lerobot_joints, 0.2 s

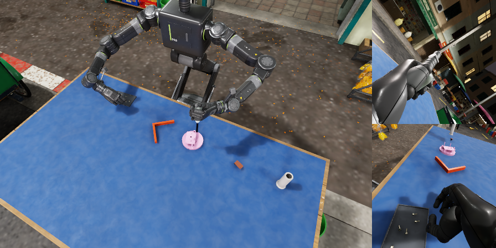R joints 69 37 -66 60 113 -87 -57, 500 -201 60, -38 8 -92, 15 99 2, 6, tips 18 32 106, 18 62 108, 6 43 74, -10 40 66, -21 39 60. L joints 65 73 -70 92 35 32 139, 561 293 338, 18 -96 22, -97 -21 -11, 0, tips 67 -95 80, 22 -49 87, 5 -40 81, -11 -38 76, -29 -49 76. Torso joints 252. Base. Camera 1132 586 1065, -52 -28 -81, -46 89 -1
{"right_j1.pos": 68.7, "right_j2.pos": 37.0, "right_j3.pos": -66.1, "right_j4.pos": 60.1, "right_j5.pos": 112.6, "right_j6.pos": -86.6, "right_j7.pos": -57.2, "right_grip.pos": 6, "right_thumb_x.pos": 17.8, "right_thumb_y.pos": 31.8, "right_thumb_z.pos": 106.5, "right_index_x.pos": 18.3, "right_index_y.pos": 62.4, "right_index_z.pos": 107.6, "right_middle_x.pos": 6.0, "right_middle_y.pos": 43.2, "right_middle_z.pos": 74.4, "right_ring_x.pos": -9.5, "right_ring_y.pos": 40.4, "right_ring_z.pos": 66.3, "right_little_x.pos": -21.5, "right_little_y.pos": 38.7, "right_little_z.pos": 59.7, "left_j1.pos": 65.0, "left_j2.pos": 72.7, "left_j3.pos": -70.5, "left_j4.pos": 92.1, "left_j5.pos": 35.4, "left_j6.pos": 31.7, "left_j7.pos": 139.3, "left_grip.pos": 0, "left_thumb_x.pos": 66.8, "left_thumb_y.pos": -94.9, "left_thumb_z.pos": 79.6, "left_index_x.pos": 21.7, "left_index_y.pos": -48.5, "left_index_z.pos": 87.3, "left_middle_x.pos": 5.1, "left_middle_y.pos": -40.4, "left_middle_z.pos": 80.6, "left_ring_x.pos": -10.8, "left_ring_y.pos": -37.6, "left_ring_z.pos": 75.7, "left_little_x.pos": -29.0, "left_little_y.pos": -48.7, "left_little_z.pos": 76.2, "t1.pos": 251.7, "forward.pos": 0.0, "left.pos": 0.0, "turn_left.pos": 0.0}

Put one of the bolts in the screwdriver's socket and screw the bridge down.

{"right_j1.pos": 69.9, "right_j2.pos": 34.2, "right_j3.pos": -67.0, "right_j4.pos": 57.0, "right_j5.pos": 111.1, "right_j6.pos": -92.2, "right_j7.pos": -65.0, "right_grip.pos": 6, "right_thumb_x.pos": 17.8, "right_thumb_y.pos": 31.8, "right_thumb_z.pos": 106.5, "right_index_x.pos": 17.9, "right_index_y.pos": 62.4, "right_index_z.pos": 107.6, "right_middle_x.pos": 5.9, "right_middle_y.pos": 43.2, "right_middle_z.pos": 74.6, "right_ring_x.pos": -9.5, "right_ring_y.pos": 40.5, "right_ring_z.pos": 65.9, "right_little_x.pos": -21.3, "right_little_y.pos": 38.9, "right_little_z.pos": 59.5, "left_j1.pos": 65.2, "left_j2.pos": 72.8, "left_j3.pos": -70.6, "left_j4.pos": 92.2, "left_j5.pos": 35.1, "left_j6.pos": 31.6, "left_j7.pos": 139.5, "left_grip.pos": 0, "left_thumb_x.pos": 64.8, "left_thumb_y.pos": -95.8, "left_thumb_z.pos": 80.1, "left_index_x.pos": 21.7, "left_index_y.pos": -46.8, "left_index_z.pos": 83.4, "left_middle_x.pos": 5.1, "left_middle_y.pos": -40.9, "left_middle_z.pos": 76.5, "left_ring_x.pos": -11.0, "left_ring_y.pos": -38.4, "left_ring_z.pos": 72.5, "left_little_x.pos": -29.0, "left_little_y.pos": -48.9, "left_little_z.pos": 74.8, "t1.pos": 251.8, "forward.pos": 0.1, "left.pos": 0.0, "turn_left.pos": 0.0}
